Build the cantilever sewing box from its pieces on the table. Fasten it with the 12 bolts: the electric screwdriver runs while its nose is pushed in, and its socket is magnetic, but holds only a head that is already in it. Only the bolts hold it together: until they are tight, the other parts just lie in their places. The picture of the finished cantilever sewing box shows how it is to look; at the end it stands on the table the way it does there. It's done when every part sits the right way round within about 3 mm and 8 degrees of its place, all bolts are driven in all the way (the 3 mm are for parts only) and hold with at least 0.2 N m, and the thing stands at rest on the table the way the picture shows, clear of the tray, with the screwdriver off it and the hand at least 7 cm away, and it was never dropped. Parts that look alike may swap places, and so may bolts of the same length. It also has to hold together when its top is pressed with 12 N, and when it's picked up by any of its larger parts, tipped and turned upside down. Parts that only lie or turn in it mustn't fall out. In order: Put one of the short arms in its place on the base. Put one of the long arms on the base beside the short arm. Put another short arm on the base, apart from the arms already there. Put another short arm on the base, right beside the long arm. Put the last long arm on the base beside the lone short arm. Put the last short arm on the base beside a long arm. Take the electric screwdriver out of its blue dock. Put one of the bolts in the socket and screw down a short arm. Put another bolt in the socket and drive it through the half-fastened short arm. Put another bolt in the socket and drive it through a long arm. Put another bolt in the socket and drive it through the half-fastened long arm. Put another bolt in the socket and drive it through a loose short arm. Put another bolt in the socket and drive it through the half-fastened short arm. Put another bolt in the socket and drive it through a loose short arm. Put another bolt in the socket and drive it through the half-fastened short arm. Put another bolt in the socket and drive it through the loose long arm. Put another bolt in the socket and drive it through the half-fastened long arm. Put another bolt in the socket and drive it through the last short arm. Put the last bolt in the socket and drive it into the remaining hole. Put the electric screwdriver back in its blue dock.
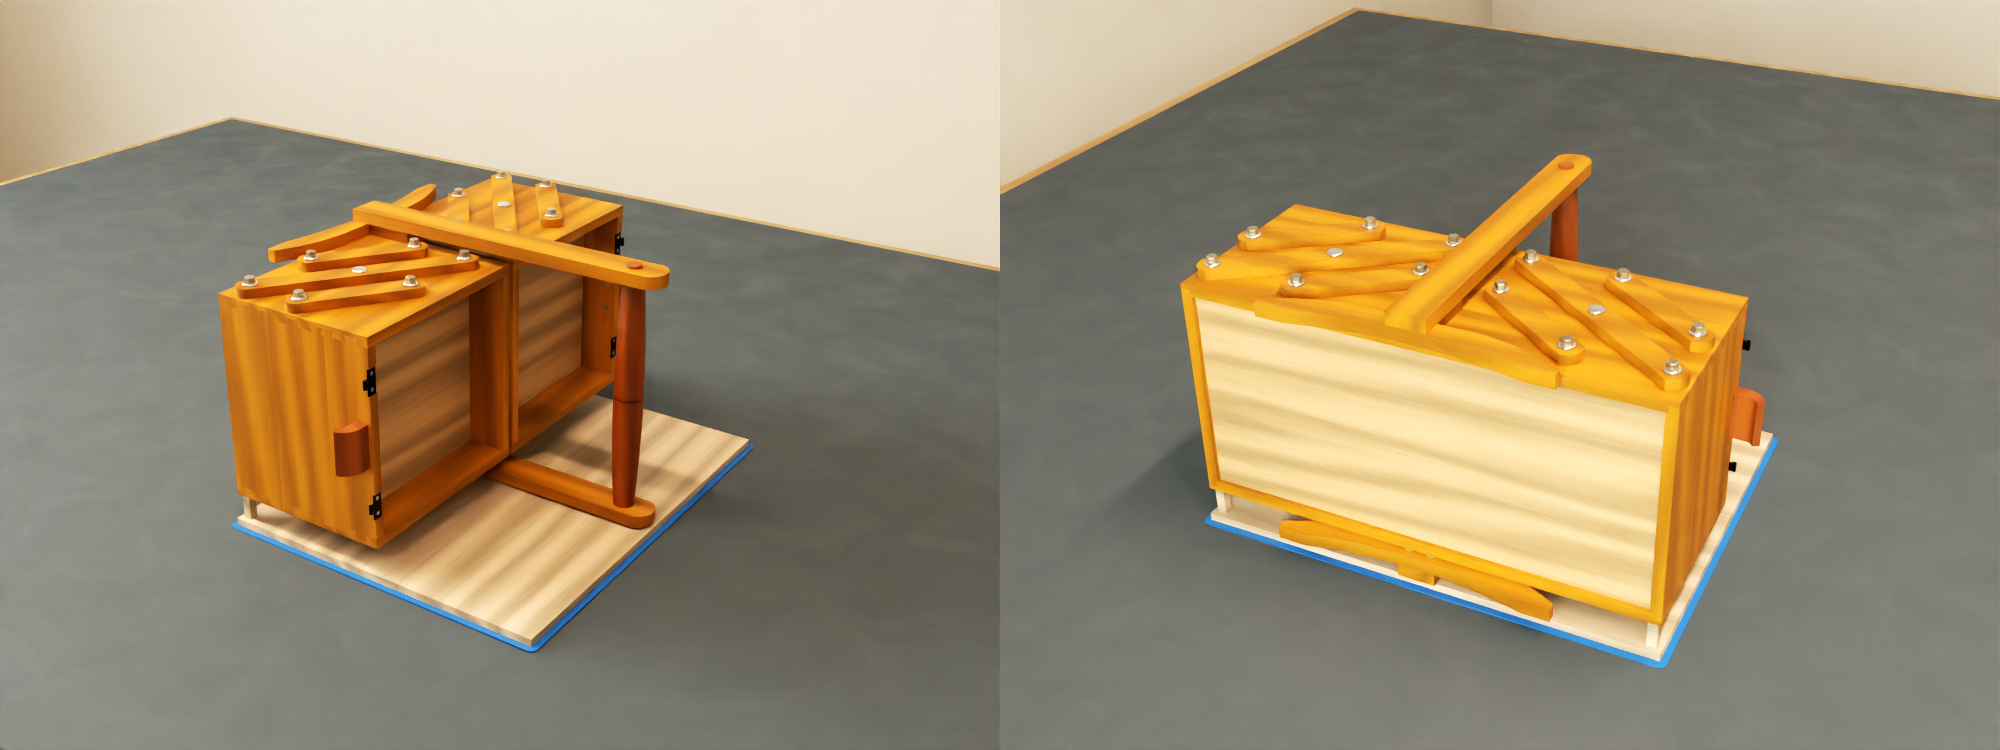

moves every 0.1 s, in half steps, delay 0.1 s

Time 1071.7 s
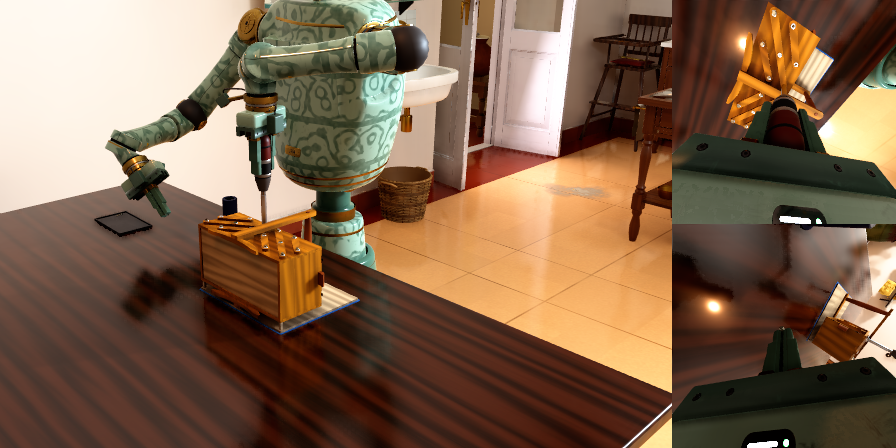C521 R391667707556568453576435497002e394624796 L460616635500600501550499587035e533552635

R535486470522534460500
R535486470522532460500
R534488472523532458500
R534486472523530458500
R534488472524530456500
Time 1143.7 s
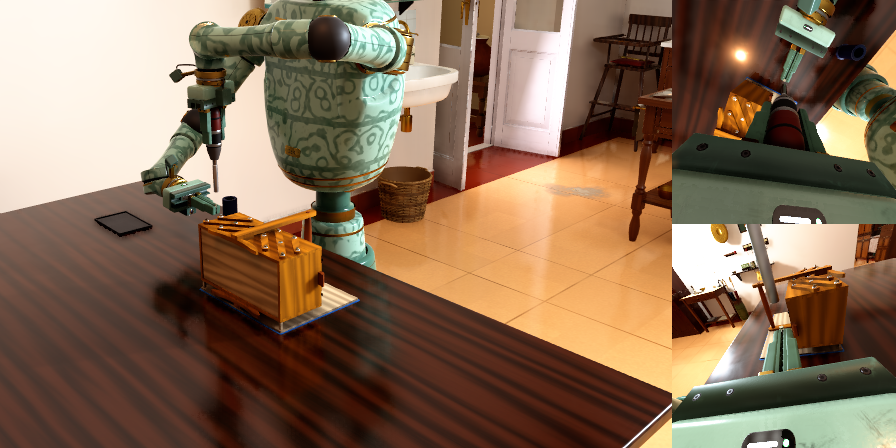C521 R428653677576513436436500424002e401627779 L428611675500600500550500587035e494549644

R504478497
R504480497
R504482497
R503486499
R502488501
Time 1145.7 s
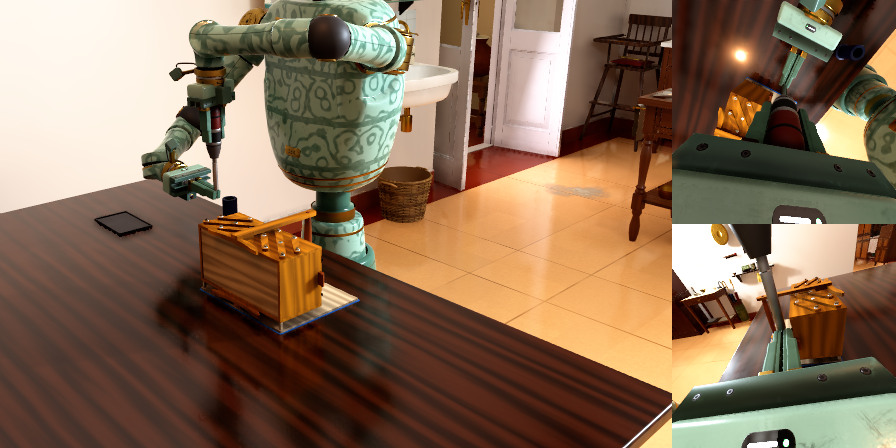C521 R429644676576513436435500424001e398625781 L428610675500600500550500587035e494549644

R502496501
R502498501
R502500501
R502502501
R502502501
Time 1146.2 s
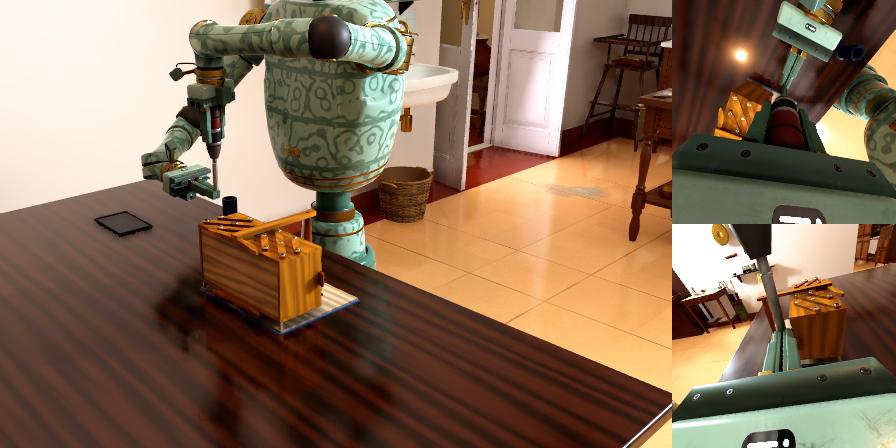C521 R429644676576513436435499424002e398625781 L428610675500600500550500587035e494549644

R500502500
hold
hold
hold
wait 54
R502500501500500500514
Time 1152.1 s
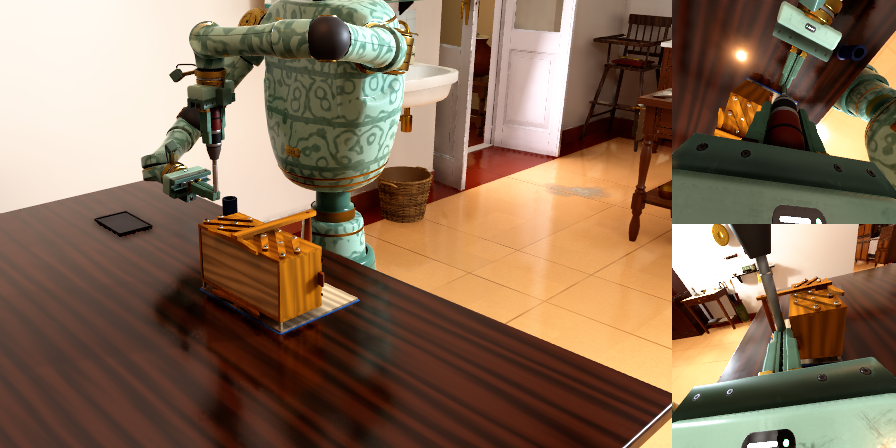C521 R429644676576512436435499424002e398625781 L428611675500600500550500587035e494549644

hold
hold
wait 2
R498500504 L502494501
R495502506 L502490501
R490504511 L502484501
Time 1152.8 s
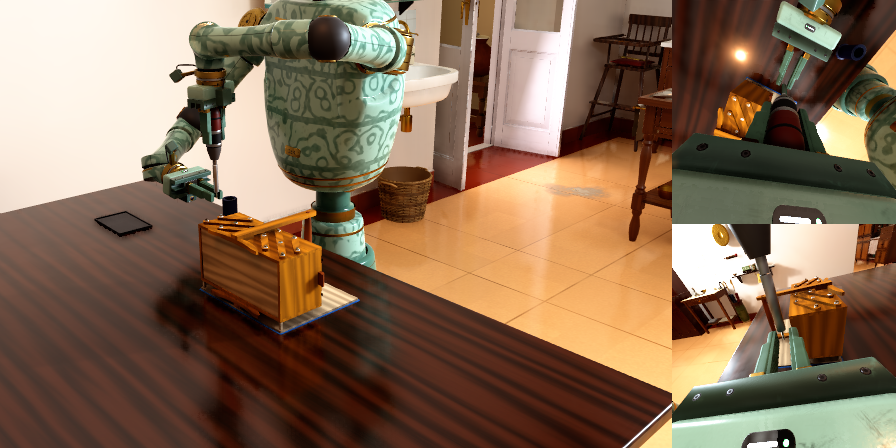C521 R429645676576512436435500424016e398625781 L429611675500600500550500587035e494549644

R486504515 L504480497
R475506523 L512476486
R463508535 L523476471
R456506543 L538482454
R456502548 L551488438
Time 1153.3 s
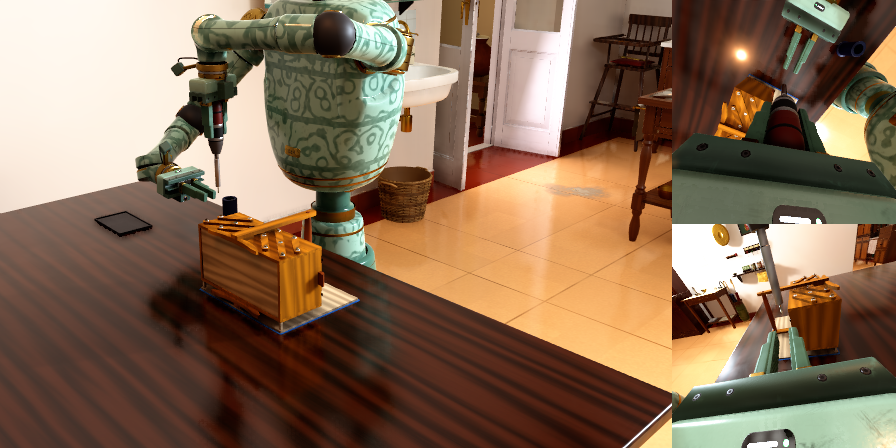C521 R423646681576513436435500424016e396625785 L431607672500600500550500587035e498547643

R464500540 L559490424
R472498529e497500521 L565492418
R485498517 L563496422
L554498431
R499500502 L541502449
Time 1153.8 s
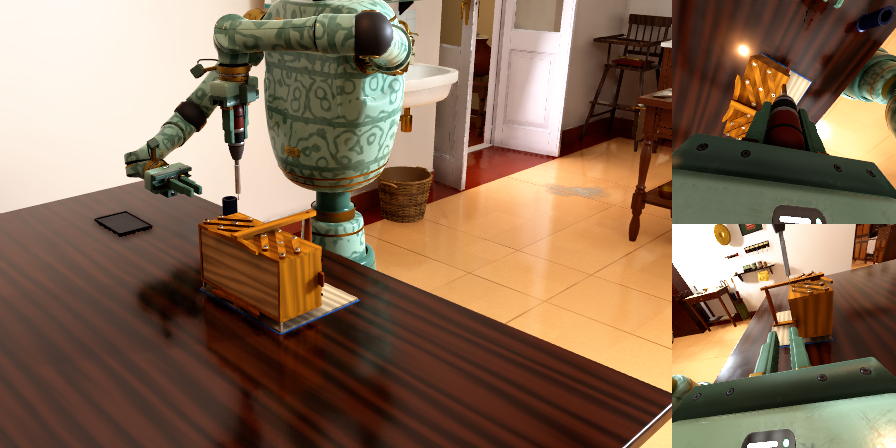C521 R414647690576513436435500424016e394624792 L447605651499600501550500587035e520546636

R500500500 L526504466
L513506482
L505506494
L502504501
L501502503
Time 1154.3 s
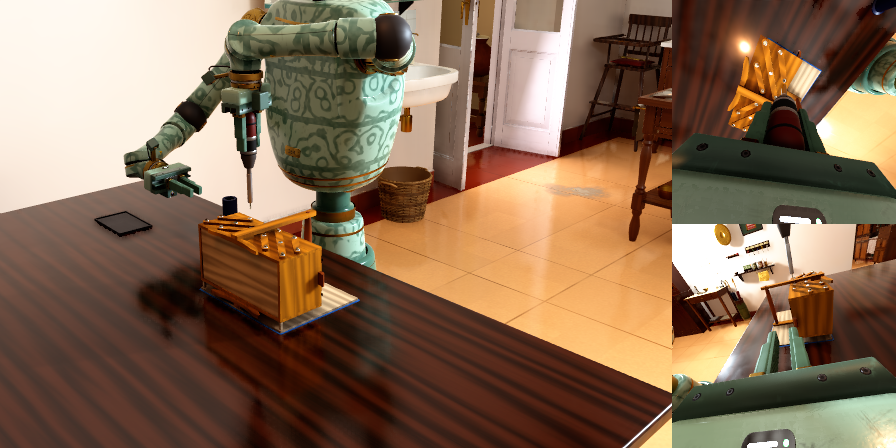C521 R414647690576513436435500424016e394624792 L452607644500600500550500587035e524547636

hold
hold
L500498500
hold
hold
hold
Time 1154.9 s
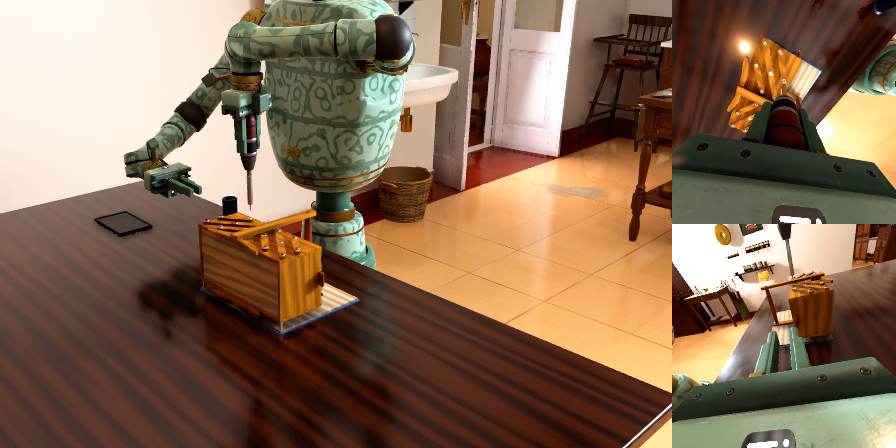C521 R414647690576513436435500424016e394624792 L452608644500600500550500587035e524548636

L501496503
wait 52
L499500502
L499506502
L496510503
L496510503
L499506502
L502504501
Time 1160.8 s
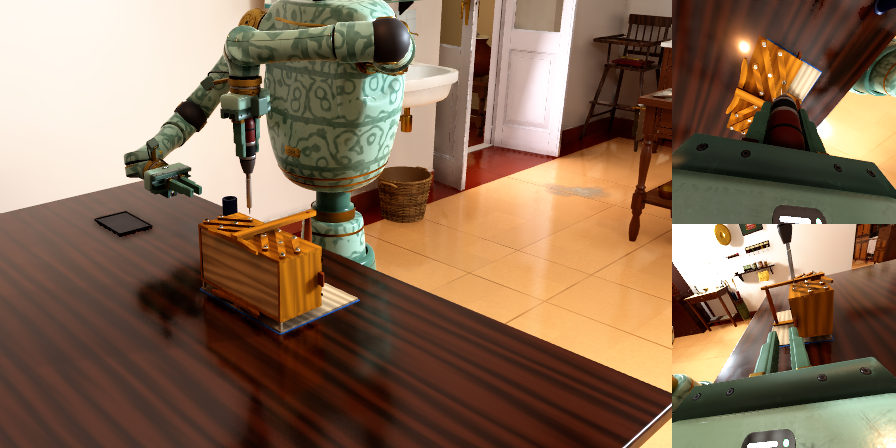C521 R414647690576513436435500424016e394624792 L451610645500600500550500587035e523549636

L502504501
L499504502
L499504502
L502502501
L502502501
